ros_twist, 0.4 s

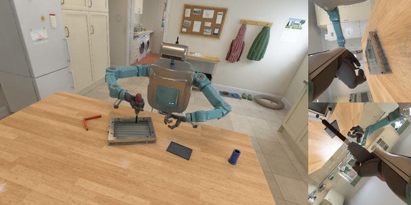R 683 -68 1035, 78 63 -5, -63 78 -3, 0, tips 35 62 103, 19 35 71, 6 34 71. L 581 75 886, 58 -59 -57, 58 78 -22, 4, tips 17 -33 106, 18 -61 108, 6 -44 74. Base. Camera 1406 153 1501, -86 -18 -48, -26 96 10

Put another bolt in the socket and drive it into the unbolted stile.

right_twist: {linear: {x: 0.134, y: -0.161, z: -0.069}, angular: {x: 0.02, y: 0.00, z: -0.35}}
right_gripper: {position: 0.000}
right_thumb: {thumb_x: 0.000, thumb_y: 0.000, thumb_z: 0.000}
right_index: {index_x: 0.000, index_y: 0.000, index_z: 0.000}
right_middle: {middle_x: 0.000, middle_y: 0.000, middle_z: 0.000}
left_twist: {linear: {x: 0.046, y: 0.063, z: -0.044}, angular: {x: 0.29, y: 0.54, z: 0.36}}
left_gripper: {position: 0.004}
left_thumb: {thumb_x: 0.000, thumb_y: 0.000, thumb_z: 0.000}
left_index: {index_x: 0.000, index_y: 0.000, index_z: 0.000}
left_middle: {middle_x: 0.000, middle_y: 0.000, middle_z: 0.000}
cmd_vel: {linear: {x: 0.000, y: 0.000}, angular: {z: 0.000}}
